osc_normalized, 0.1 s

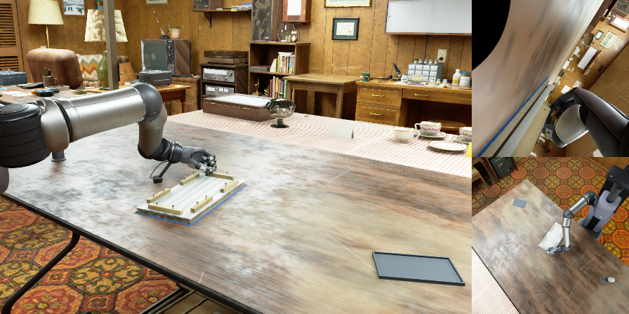R 645 -250 33, 2 -92 -38, 100 1 2, 0, tips 15 33 90, 16 44 91, 5 37 59, -8 34 53. Base. Camera -470 -853 438, 87 42 -27, 44 -90 1

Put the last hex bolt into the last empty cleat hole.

[0.000, 0.000, 0.000, 0.000, 0.000, 0.000, 1.00, 0.000, 0.000, 0.000, 0.000, 0.000, 0.000, 0.000, 0.000, 0.000, 0.000, 0.000, 0.000, 0.000, 0.000, 0.000]
